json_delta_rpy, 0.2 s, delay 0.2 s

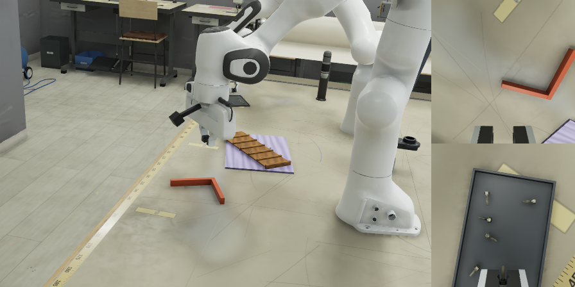R 610 -547 47, -27 36 -89, 81 59 0, 6. L 481 470 200, 0 0 -100, 68 -74 0, 17. Camera 202 1715 701, 19 -91 -37, -97 -23 7

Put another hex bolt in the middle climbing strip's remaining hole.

{"right": {"position": {"x": -13.9, "y": 32.1, "z": 3.1}, "rotation": {"roll": -2.7, "pitch": 4.8, "yaw": -9.6}, "grip": 0.00}, "left": {"position": {"x": 0.1, "y": -0.1, "z": 0.0}}}
